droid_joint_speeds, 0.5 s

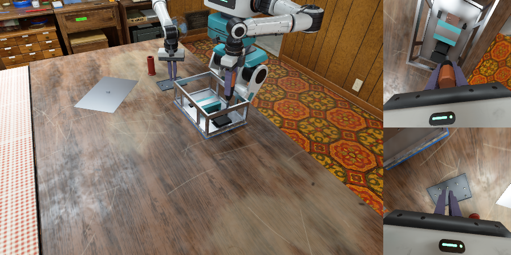R joints 88 5 -107 75 -85 77 22, 466 0 803, -5 -6 -100, 74 -68 0, 10. L joints 102 68 -102 96 -86 89 -42, 456 403 924, 0 0 -100, -94 -35 0, 34. Torso joints 340. Base. Camera 1174 1041 1522, -48 -59 -65, -78 63 0

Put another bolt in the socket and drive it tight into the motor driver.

[-0.06, 0.01, -0.03, 0.00, -0.05, -0.07, 0.01, 0.92, 0.00, 0.00, 0.00, 0.00, 0.00, 0.00, 0.00, 0.81, 0.000, 0.000, 0.000, 0.000]
